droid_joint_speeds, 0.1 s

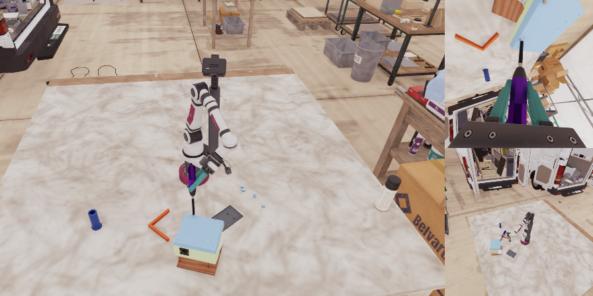R joints -66 9 111 -82 82 121, 318 244 318, 75 -27 -60, 58 70 41, 30. Camera 1042 869 1292, -65 -43 -63, -57 82 3

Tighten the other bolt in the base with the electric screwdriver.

[0.01, 0.12, -0.50, 0.14, 0.31, -0.63, 1.00]
